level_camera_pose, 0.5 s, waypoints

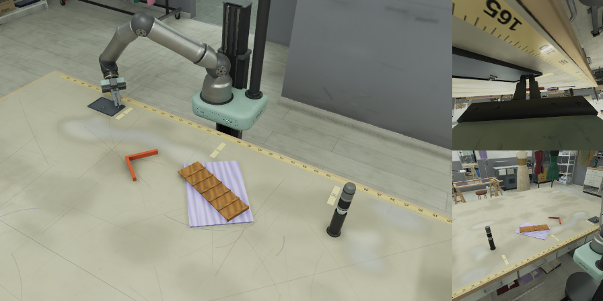R -458 1011 1505, 29 64 -71, 93 -1 38, 6. Base. Camera 1030, 3 65 76, 100 -5 0
R385753626529564429593499538006 B500500500

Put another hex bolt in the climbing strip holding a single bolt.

R390742622529567431592499538000
